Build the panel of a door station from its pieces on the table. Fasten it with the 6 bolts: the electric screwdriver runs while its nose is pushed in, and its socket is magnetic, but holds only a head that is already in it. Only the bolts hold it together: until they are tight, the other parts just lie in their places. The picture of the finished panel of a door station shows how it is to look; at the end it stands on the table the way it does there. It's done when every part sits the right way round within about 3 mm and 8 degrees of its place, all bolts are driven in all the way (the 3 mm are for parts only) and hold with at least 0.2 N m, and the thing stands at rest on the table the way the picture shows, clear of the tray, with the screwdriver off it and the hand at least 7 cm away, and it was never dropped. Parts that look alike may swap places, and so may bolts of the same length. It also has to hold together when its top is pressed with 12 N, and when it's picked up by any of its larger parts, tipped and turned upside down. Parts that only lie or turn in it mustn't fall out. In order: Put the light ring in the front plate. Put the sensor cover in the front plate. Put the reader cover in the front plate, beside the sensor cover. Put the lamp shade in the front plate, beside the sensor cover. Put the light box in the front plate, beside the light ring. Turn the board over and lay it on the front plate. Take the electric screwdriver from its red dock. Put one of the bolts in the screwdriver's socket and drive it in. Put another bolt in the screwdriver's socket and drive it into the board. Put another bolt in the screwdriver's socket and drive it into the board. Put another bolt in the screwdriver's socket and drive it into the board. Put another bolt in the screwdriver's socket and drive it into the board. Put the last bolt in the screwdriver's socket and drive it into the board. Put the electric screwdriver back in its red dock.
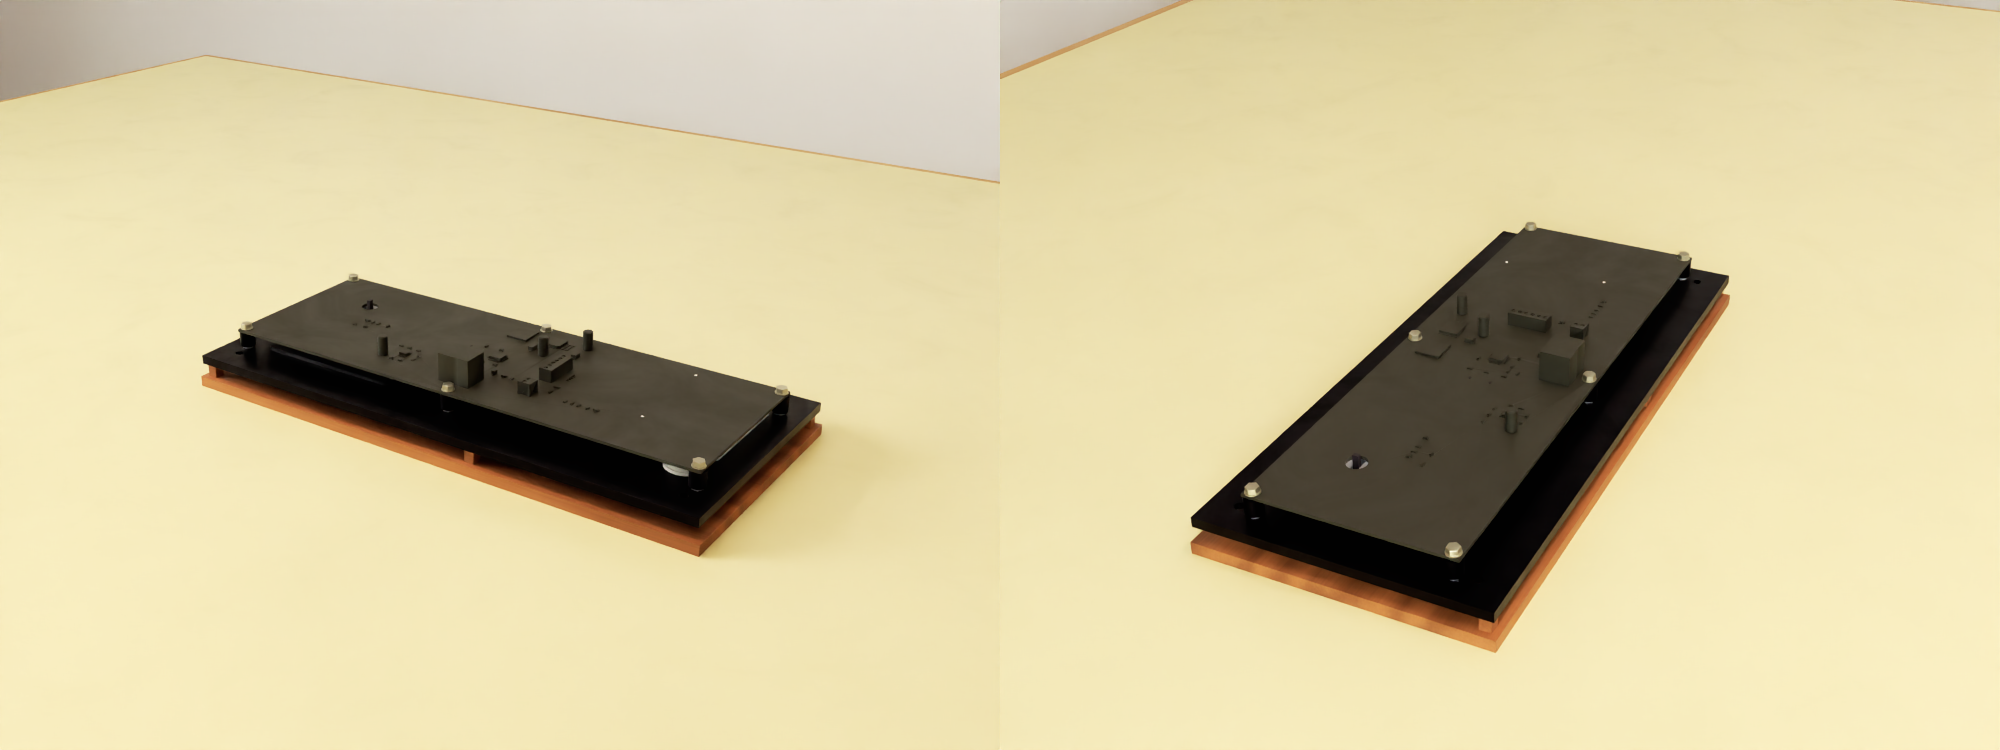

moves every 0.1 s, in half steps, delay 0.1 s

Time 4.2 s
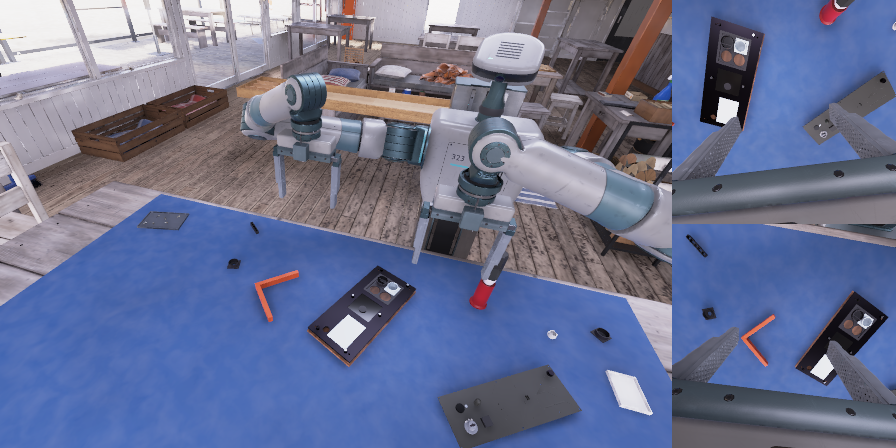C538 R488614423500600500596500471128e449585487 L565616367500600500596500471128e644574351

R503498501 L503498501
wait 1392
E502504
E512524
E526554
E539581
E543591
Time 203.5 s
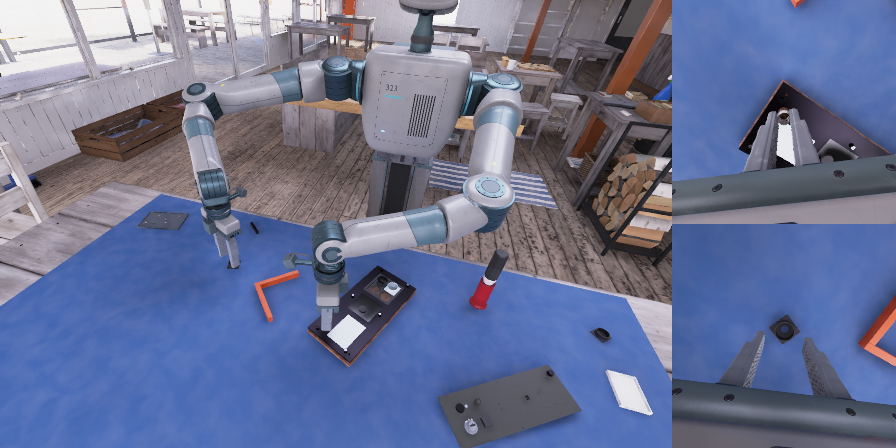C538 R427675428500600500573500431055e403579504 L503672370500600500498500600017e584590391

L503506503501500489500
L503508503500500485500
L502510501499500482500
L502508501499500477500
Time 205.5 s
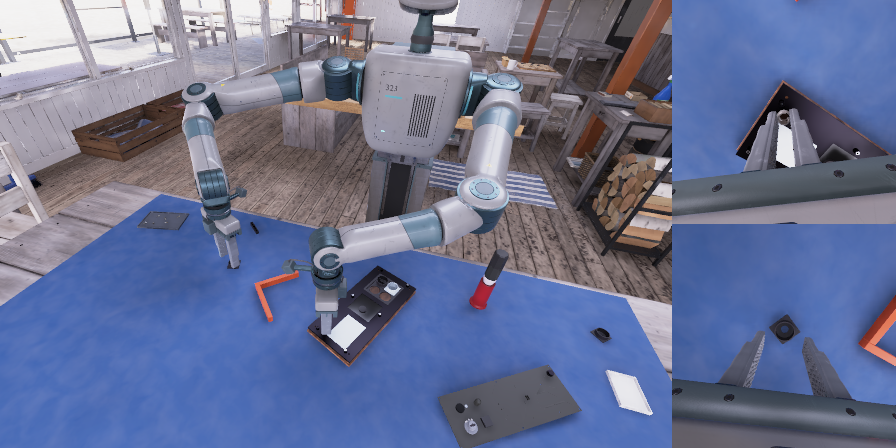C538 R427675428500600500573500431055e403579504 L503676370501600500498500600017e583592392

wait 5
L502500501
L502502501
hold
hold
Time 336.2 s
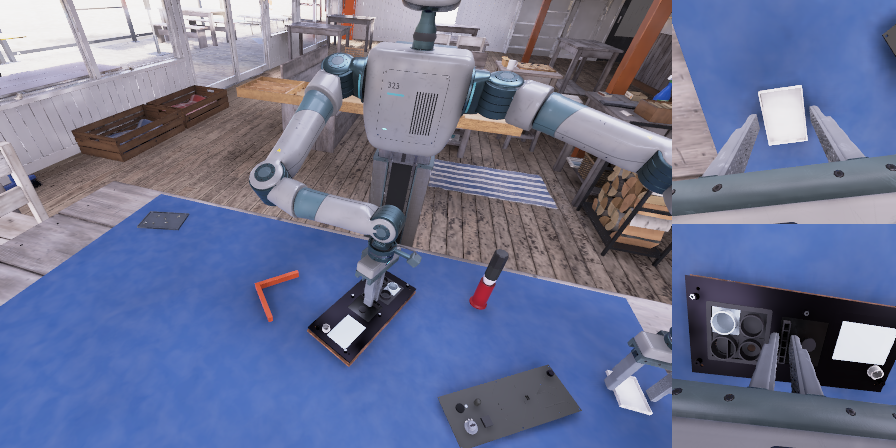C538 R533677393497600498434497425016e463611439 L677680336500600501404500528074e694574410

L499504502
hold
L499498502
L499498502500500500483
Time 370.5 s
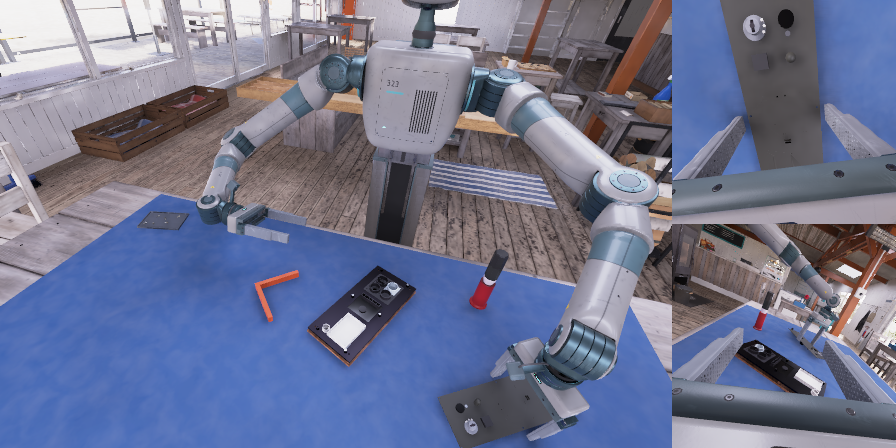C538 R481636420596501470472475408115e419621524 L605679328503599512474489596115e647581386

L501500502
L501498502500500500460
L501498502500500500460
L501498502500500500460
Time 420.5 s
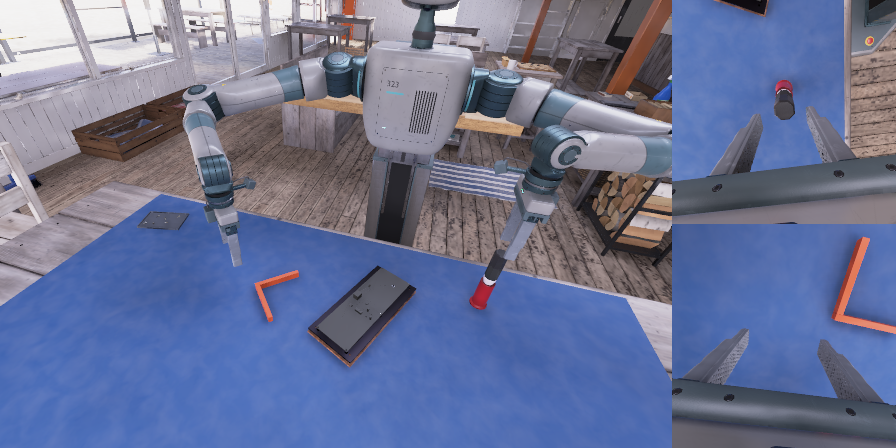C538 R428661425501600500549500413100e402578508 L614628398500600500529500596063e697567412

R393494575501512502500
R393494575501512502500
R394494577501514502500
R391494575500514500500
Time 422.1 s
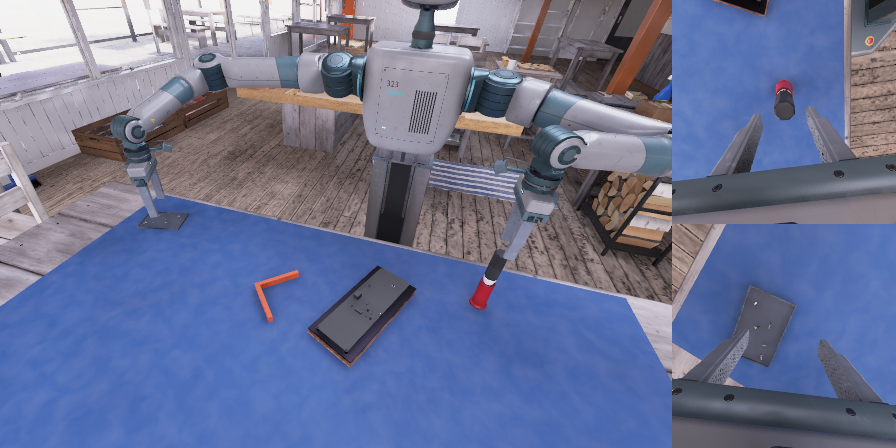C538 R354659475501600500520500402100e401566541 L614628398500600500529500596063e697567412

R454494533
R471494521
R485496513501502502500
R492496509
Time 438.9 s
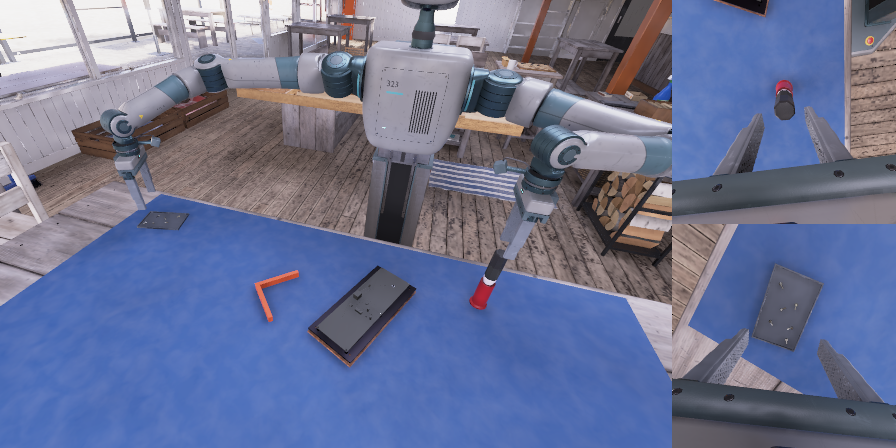C538 R344658482500600501517500401100e401566540 L614628398500600500529500596056e697567412

L497546505500512500500
L497560503e495522497
L501568502
L501572502
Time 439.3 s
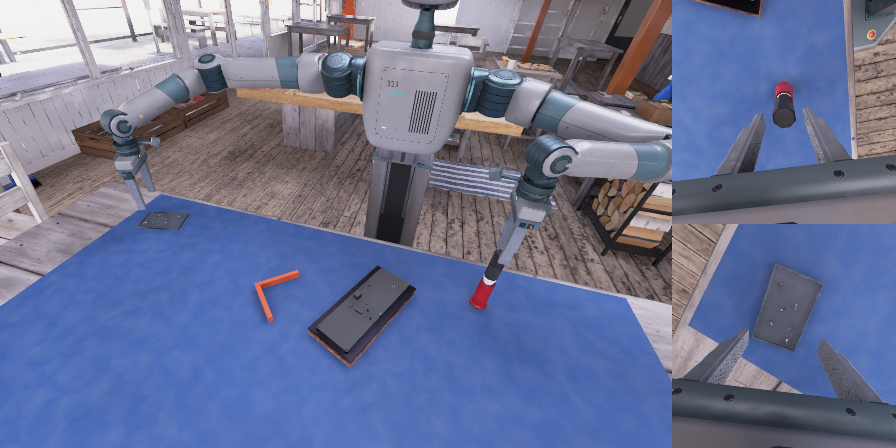C538 R344658482500600501517500401100e401566540 L613637398500600500535500594056e696571412

L503568503
L502560501
L502544501
L502530501
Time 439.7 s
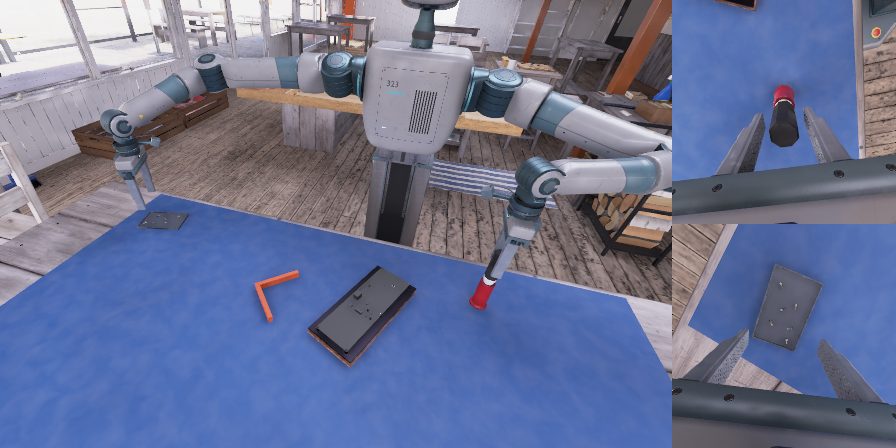C538 R344658482500600501517500401100e401566540 L613648398500600500535500594056e696576413

L501516502
hold
L502502501
L502500501500500500460
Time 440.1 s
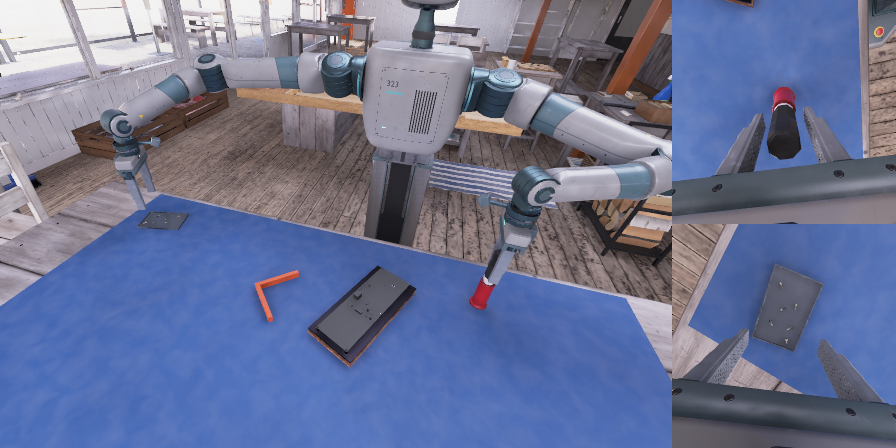C538 R344658482500600501517500401100e401566540 L613651398500600500535500594056e696577413

L502500501500500500460
L502498501500500500460
L502498501500500500490
L502498501500500500490
L502498501498500501490
hold
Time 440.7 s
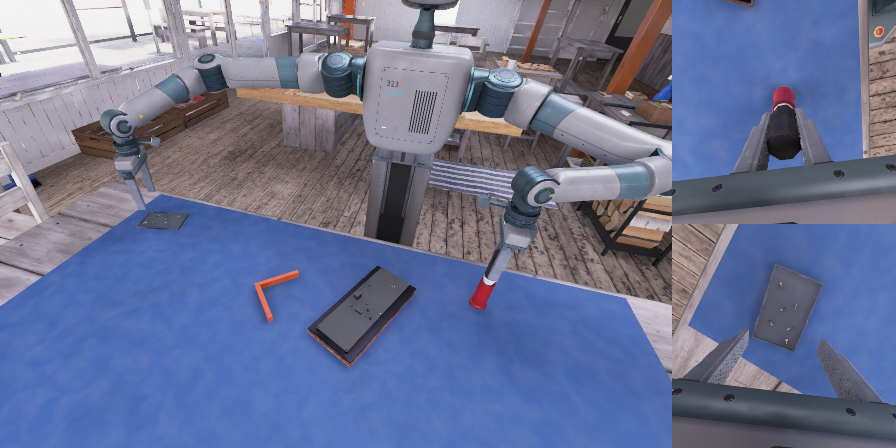C538 R344658482500600501517500401100e401566540 L613651398500600500535500594032e696577413

hold
hold
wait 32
R507500504500498500460 L502494499
R522508510500494500460 L502478499
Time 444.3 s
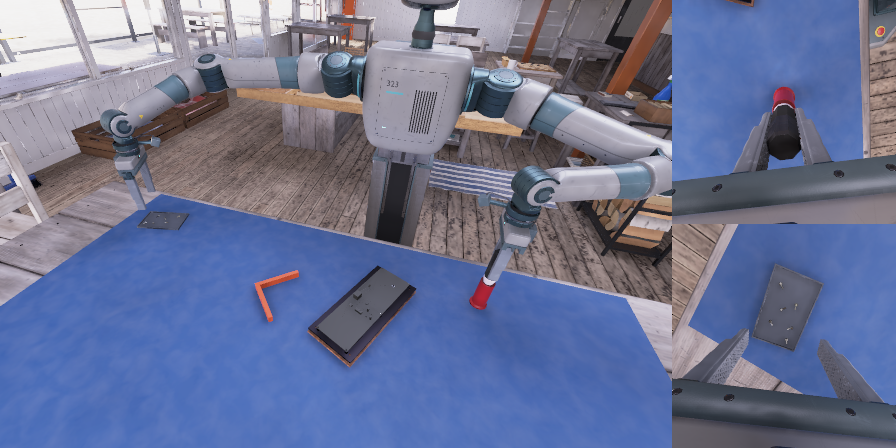C538 R344658482500600501517500401100e401566540 L613651398500600499535501594032e696577413

R536518516498490501460 L502460499
R546524519498488501460 L502444501
R547528523500486500460 L503432503
R544530522500488500460 L502412501e500458492
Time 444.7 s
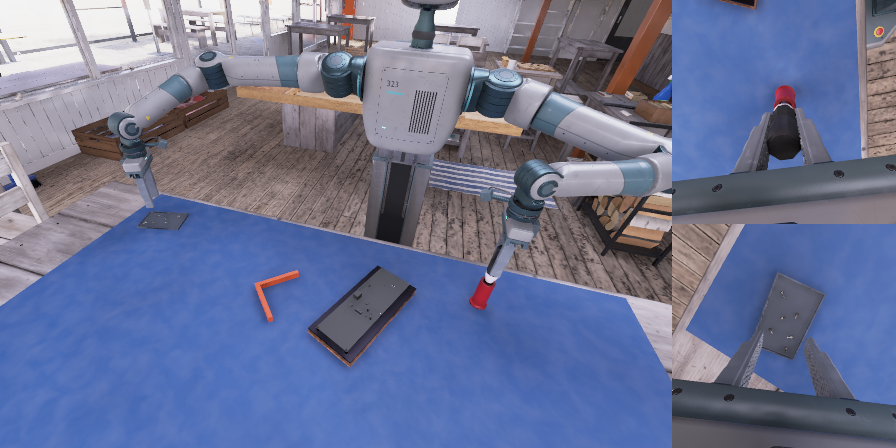C538 R350662484500600500522500403060e402563546 L613645398500600499535501594032e697574413

R541534519500488500460 L500392500
R536538516499490498500 L496380499
R529546514499492498460 L480386504
R519550509500494500477 L447414506
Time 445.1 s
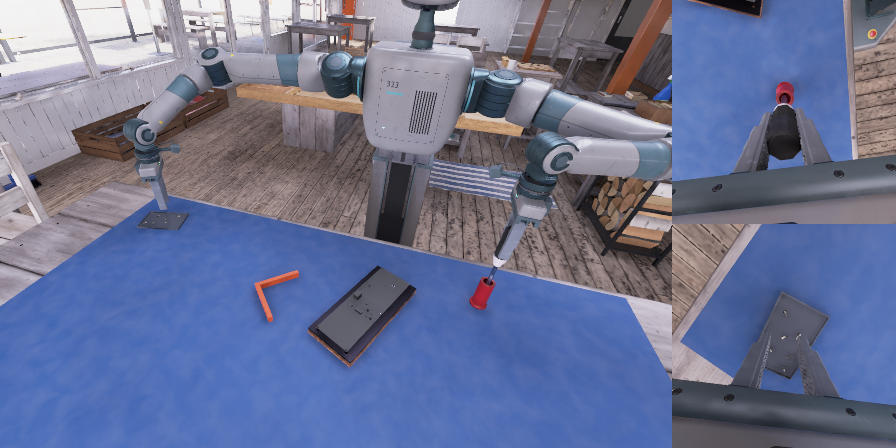C538 R357668487500600500529500404020e402563548 L612627398500600499535501594032e695565410

R512548507 L413446510
R507542502 L388476511e386492414
R502528501 L376494513
R502514501 L375502515
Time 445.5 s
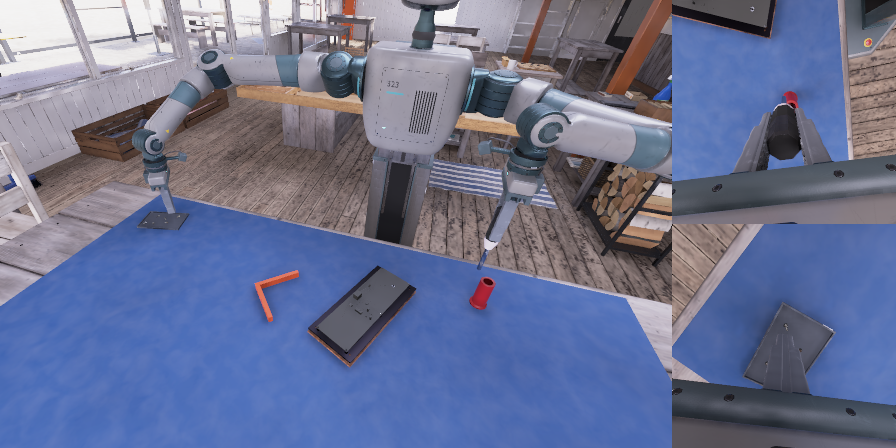C538 R359676488500600501531501405000e402565546 L597618399501600499535501594032e678563397

L376504517501500502500
L378502517e367504442
L377502515
L377502515
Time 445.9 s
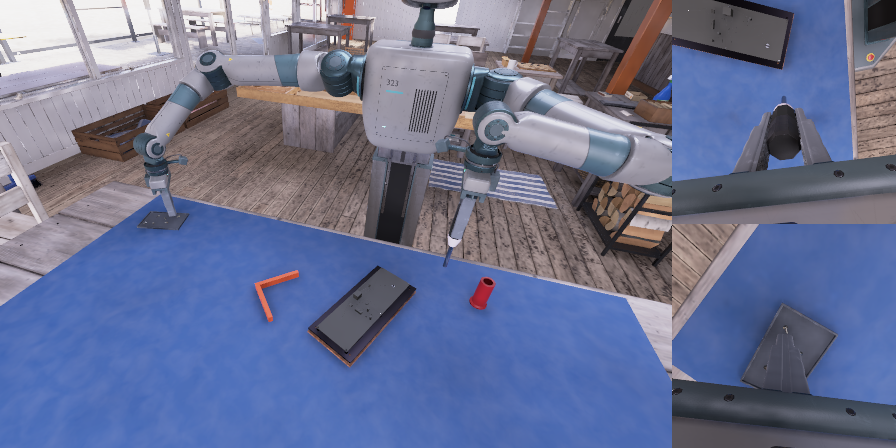C538 R359678488500600500531500405000e402565546 L575619402500600500535500594032e655564386

L377502515
L377502515
L377502515
L375500515e367496490
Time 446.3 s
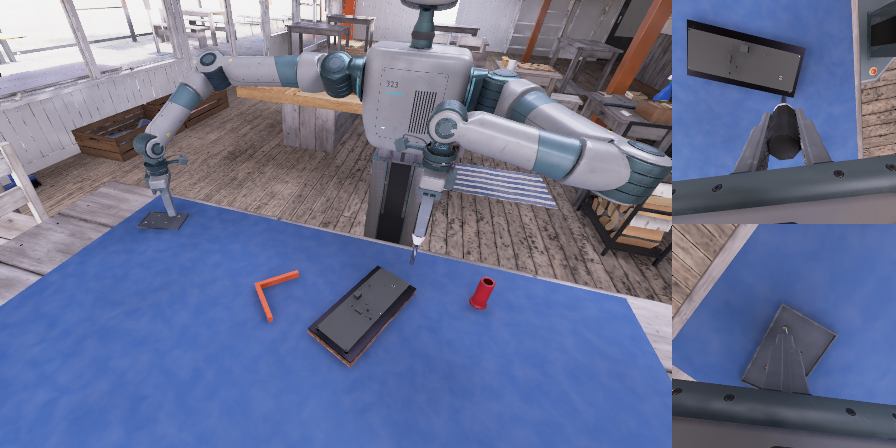C538 R358678488500600501531500405000e402565546 L553620404501600500535500594032e631565381

L374500513
L376500513
L376500513
L376500513
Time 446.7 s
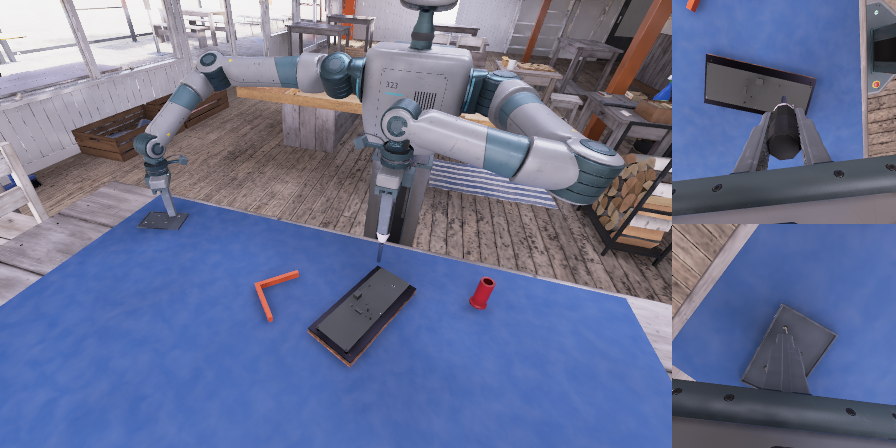C538 R359678488500600500531500405000e402565546 L531621406501600500535500594032e609564381

L377500515
L377500515
L377500515
L382500511
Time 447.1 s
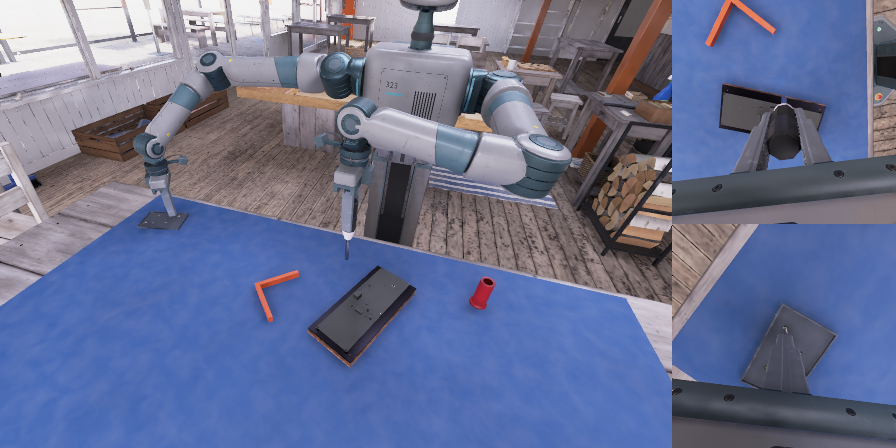C538 R359678488500600501531500405000e402565547 L510622408501600500535500594032e588564386

L390500511
L407500510
L427500508
L451498505
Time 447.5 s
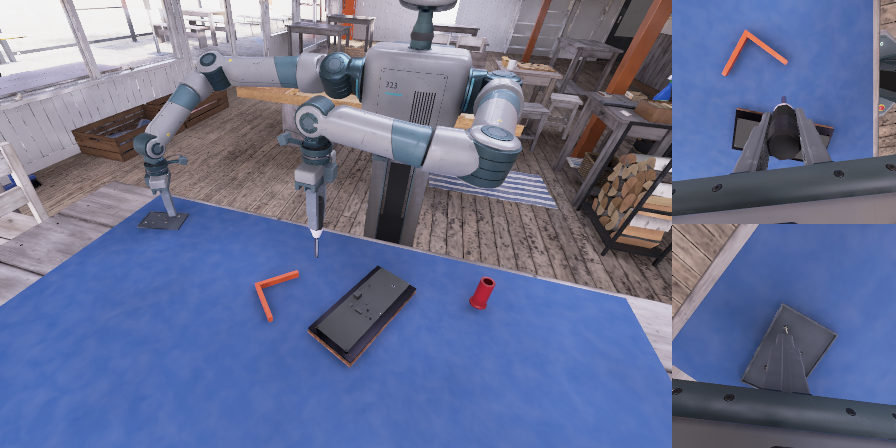C538 R358678488500600501531500405000e402565547 L491623410501600500535500594032e572563393

L470498503
L484496503
L492496502
hold
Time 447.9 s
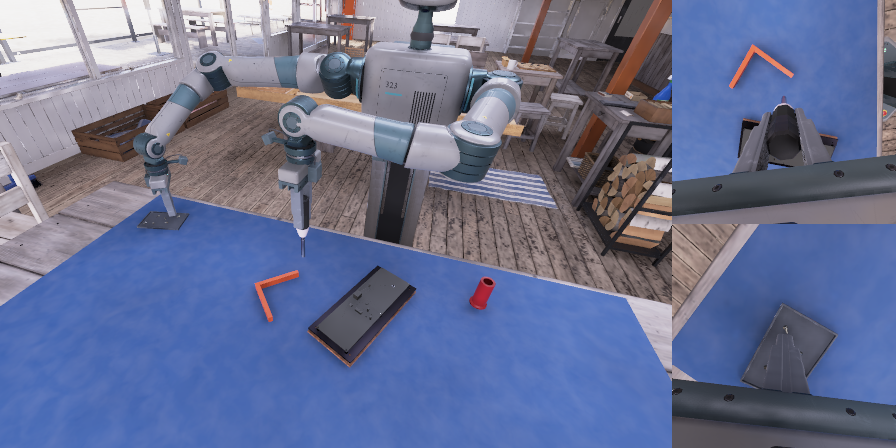C538 R359678488500600500531500405000e402565547 L485623411500600500535500594032e568563395

hold
hold
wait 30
R512498505
R520500511
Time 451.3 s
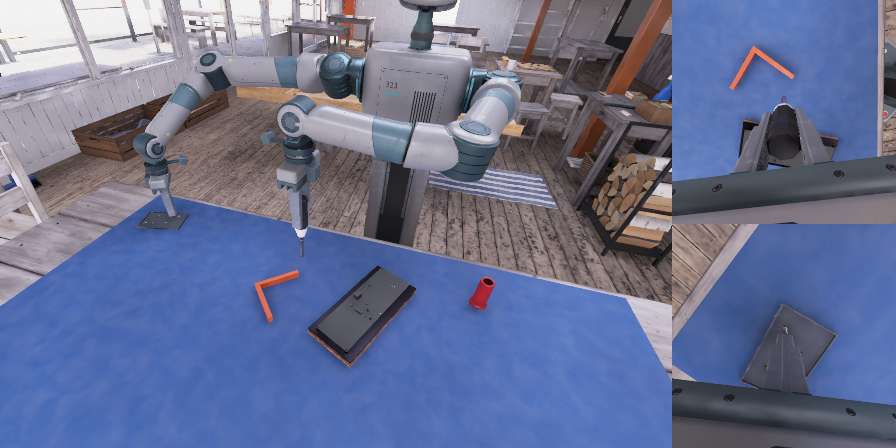C538 R359678488500600500531500405000e402565547 L485623411500600500535500594032e568563395

R525500513
R522502512
R515504508
R510506505
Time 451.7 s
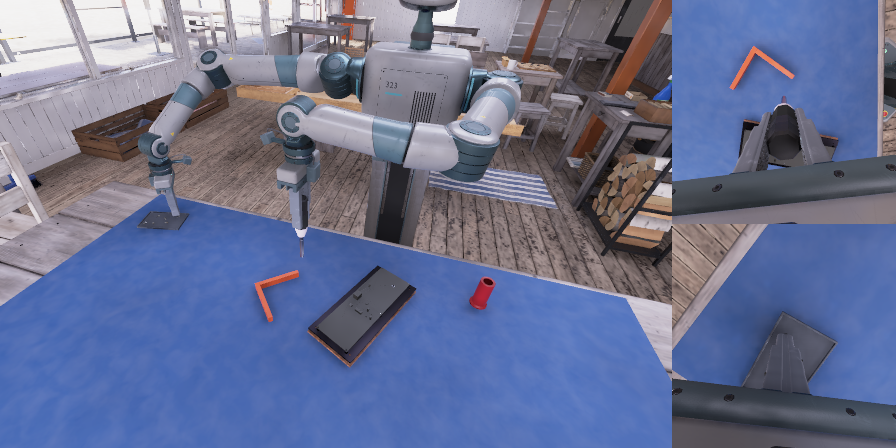C538 R362678490500600500531500405000e403564549 L485623411500600500535500594032e568563395

R505506503
R502504501
R502502501
R502500501498502501500
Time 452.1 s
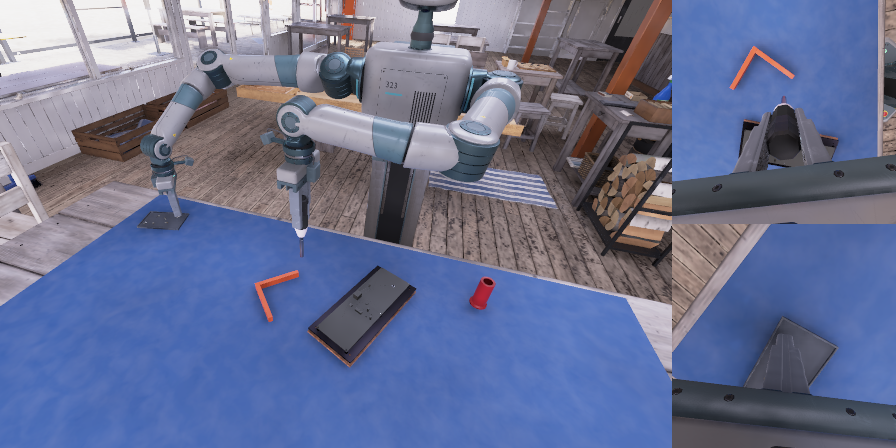C538 R362680490500600500531500405000e403564548 L485623411500600500535500594032e568563395

R504500499500516500500
R507502496500532500500
R510502493500548500500
R512502490500558500500
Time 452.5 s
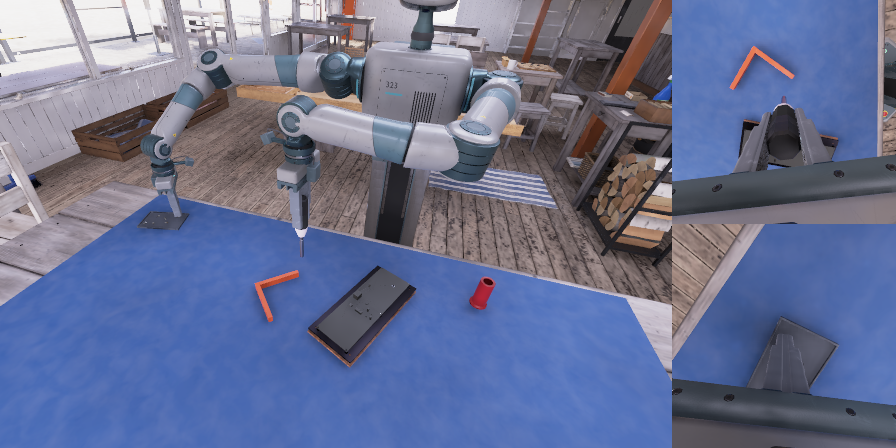C538 R363680490500600500520500402000e403564548 L485623411500600500535500594032e568563395

R514502490500562500500
R514502490500564500500
R512502490500560500500
R510500491500552500500
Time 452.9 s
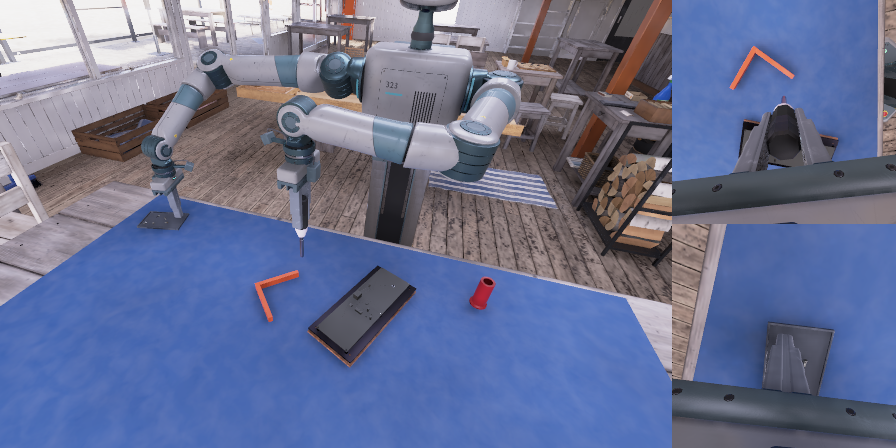C538 R364680488500600500484500401000e402564548 L485623411500600500535500594032e568563395

R508492493
R505484496498510499500
R496484499498484501500
R489486504498462501500
